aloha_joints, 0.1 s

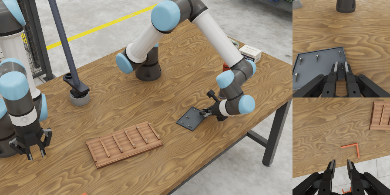R joints -19 -13 108 96 90 -3, 481 -421 301, 1 0 -100, 27 96 0, 30. L joints -9 37 91 78 97 -6, 520 385 30, -77 0 -64, 0 100 0, 14. Camera 1312 -627 1140, -60 49 -63, 65 76 -2
[-0.156, 0.653, 1.580, 1.364, 1.687, -0.101, 0.16, -0.327, -0.223, 1.890, 1.680, 1.570, -0.051, 0.35]

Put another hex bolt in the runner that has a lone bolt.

[-0.154, 0.651, 1.586, 1.376, 1.687, -0.095, 0.14, -0.327, -0.223, 1.890, 1.680, 1.570, -0.051, 0.35]
